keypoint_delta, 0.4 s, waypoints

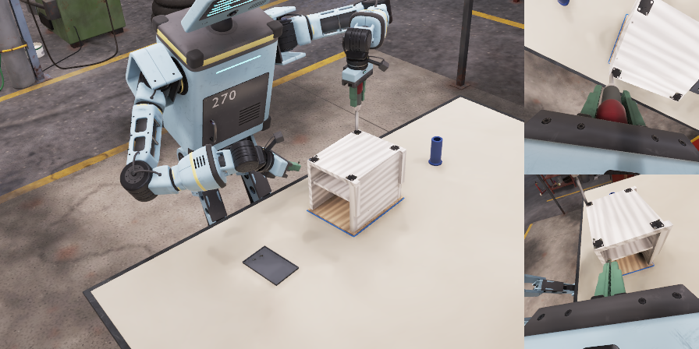R 0 1035 1505, 66 57 49, 59 0 -81, 2. L 218 953 1738, -1 100 2, -63 1 -78, 36. Base. Camera 1272, -6 57 82, 100 10 0

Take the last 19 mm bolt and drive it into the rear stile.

R501500500502501496497501503 L499486500507499507494500491 B500500500
